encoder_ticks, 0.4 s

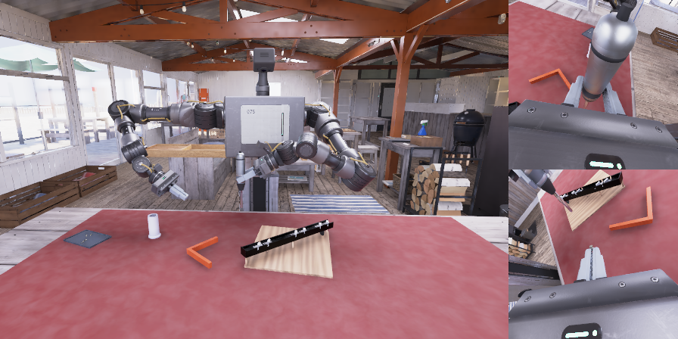R joints 71 103 -115 131 -16 23 -118, 268 -348 153, 29 80 -53, 79 -51 -34, 2. L joints 54 14 -63 129 -59 -23 -98, 321 -125 236, -8 -87 -48, -100 9 0, 35. Torso joints 736. Base. Camera 1359 -188 527, -96 11 -24, 11 99 0
2852,3222,738,3536,1863,2315,703,2,2657,2203,1327,3510,1374,1788,931,35,736,0,0,2048

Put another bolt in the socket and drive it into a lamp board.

2638,2982,618,3468,2262,2311,438,0,2655,2105,1287,3480,1374,1708,950,0,740,0,0,2048
